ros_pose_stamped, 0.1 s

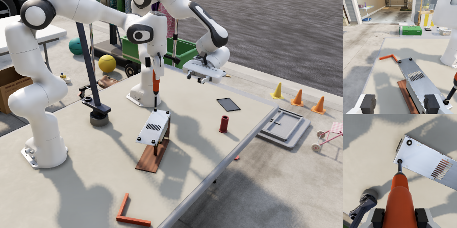R 324 80 367, 1 2 -100, 74 -67 0, 35. L 474 183 359, 2 -98 -17, -100 -2 0, 56. Camera 1164 -1007 1012, -48 70 -53, 80 59 6
right_pose: {position: {x: 0.3244, y: 0.0796, z: 0.3670}, orientation: {x: -0.914, y: -0.405, z: -0.011, w: 0.006}}
right_gripper: {position: 0.0345}
left_pose: {position: {x: 0.4745, y: 0.1826, z: 0.3592}, orientation: {x: 0.548, y: -0.535, z: 0.460, w: 0.450}}
left_gripper: {position: 0.0561}

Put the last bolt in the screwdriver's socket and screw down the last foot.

right_pose: {position: {x: 0.3254, y: 0.0795, z: 0.3640}, orientation: {x: -0.914, y: -0.405, z: -0.011, w: 0.005}}
right_gripper: {position: 0.0000}
